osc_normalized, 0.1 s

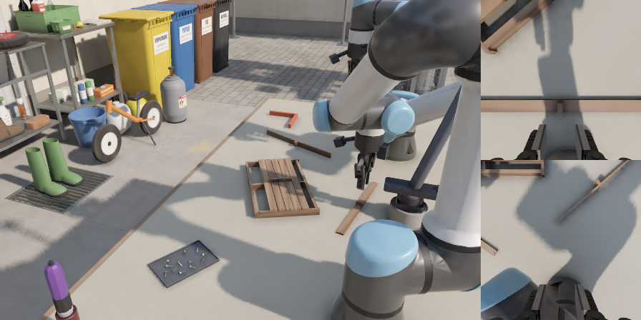R 220 -331 1023, -1 0 -100, 45 -89 0, 30. L 132 -10 856, 0 0 -100, -19 -98 0, 30. Camera 72 1046 1454, 34 -82 -47, -93 -38 -2

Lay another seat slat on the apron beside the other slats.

[0.000, 0.000, 0.000, 0.000, 0.000, 0.000, 0.30, 0.000, 0.000, -0.050, 0.000, 0.000, 0.000, 0.44]
